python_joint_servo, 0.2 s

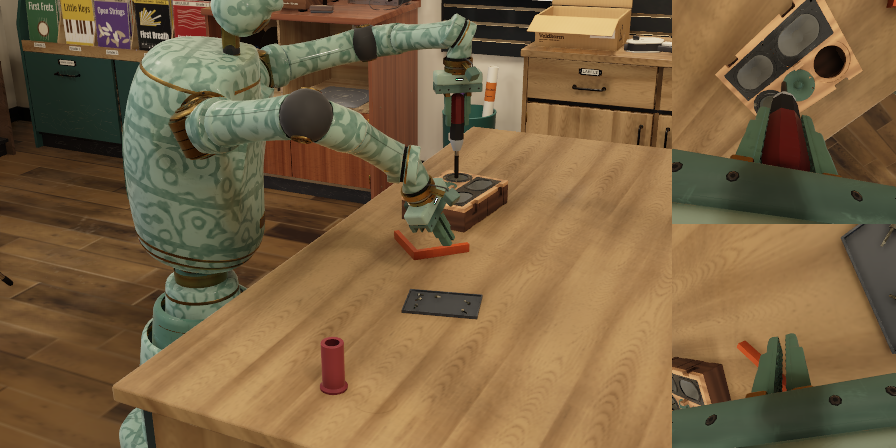R joints 126 40 -135 107 88 -36 -72, 582 -174 92, 40 30 -87, -34 -83 -44, 6. L joints 111 35 -86 76 138 -125 5, 601 234 227, 0 1 -100, -98 -18 0, 31. Torso joints 227. Base. Camera 593 -1972 855, -12 92 -38, 99 12 -3
right.servo_j([2.195, 0.699, -2.354, 1.869, 1.543, -0.623, -1.265])
right.gripper.move(0.006)
left.servo_j([1.935, 0.617, -1.498, 1.333, 2.400, -2.176, 0.093])
left.gripper.move(0.031)
torso.move(0.227)
base.move(0.000, 0.000, 0.000)

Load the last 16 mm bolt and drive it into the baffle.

right.servo_j([2.103, 0.714, -2.222, 1.642, 1.999, -0.965, -1.345])
right.gripper.move(0.008)
left.servo_j([1.918, 0.625, -1.495, 1.349, 2.383, -2.163, 0.090])
left.gripper.move(0.018)
torso.move(0.230)
